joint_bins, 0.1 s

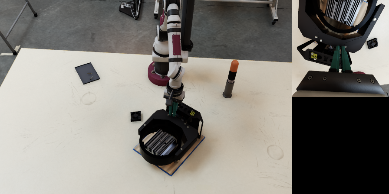R joints -9 26 107 -14 54 -166, 379 57 136, 0 0 -100, -33 -94 0, 5. Camera 1338 30 1267, -68 -6 -73, -9 100 0

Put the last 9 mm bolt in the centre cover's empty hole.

128 129 128 128 127 128 0
